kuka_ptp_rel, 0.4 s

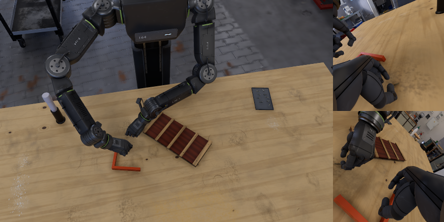R joints 76 47 -108 72 132 -46 -83, 530 -227 81, 0 0 -100, 12 99 0, 12, tips 14 22 90, 14 56 92, 5 36 62, -8 34 55, -18 33 50. L joints 40 4 -79 77 40 -44 25, 404 -177 18, -21 -17 -96, -63 78 0, 4, tips 15 -28 90, 15 -52 91, 5 -36 62, -8 -33 56, -18 -33 50. Torso joints 771. Base. Camera 1077 -133 1200, -54 10 -84, 18 98 1

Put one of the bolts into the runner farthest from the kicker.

R: PTP_REL {A1 0.02, A2 0.01, A3 -0.02, A4 0.06, A5 -0.03, A6 0.03, A7 0.05}
L: PTP_REL {A1 -0.21, A2 -1.33, A3 -1.41, A4 -4.60, A5 4.63, A6 3.49, A7 -6.43}
L: GRIP(4.4)
